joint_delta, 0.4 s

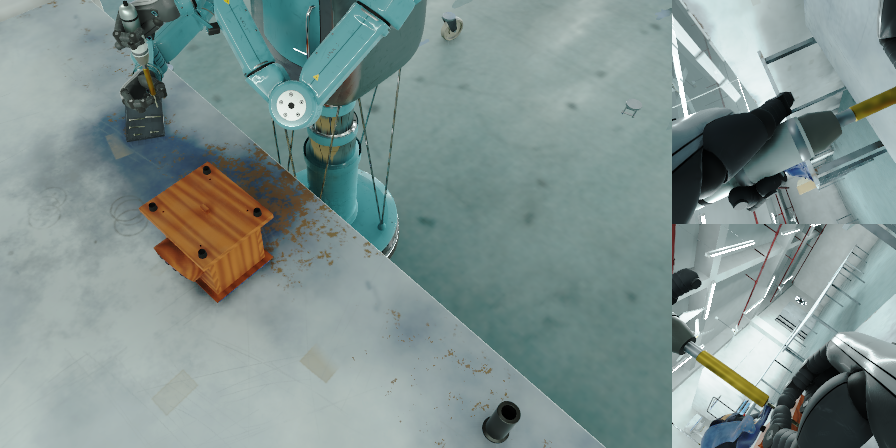R joints 11 23 -24 93 133 -37 -12, 454 -54 228, -9 98 18, 100 9 4, 0, tips 18 40 106, 19 53 108, 7 43 68. L joints 53 -1 -63 117 -22 -94 -21, 496 -31 379, 83 43 -34, -49 86 -10, 0, tips 65 -96 79, 21 -33 77, 5 -33 67. Torso joints 346. Base. Camera 798 879 1042, -40 -43 -80, -74 67 1

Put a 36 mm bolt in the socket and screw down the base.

R474487511522490537487501t501502499i500498499m500500500 L500499501501502498499500t500500500i500500494m500497493 B500500500
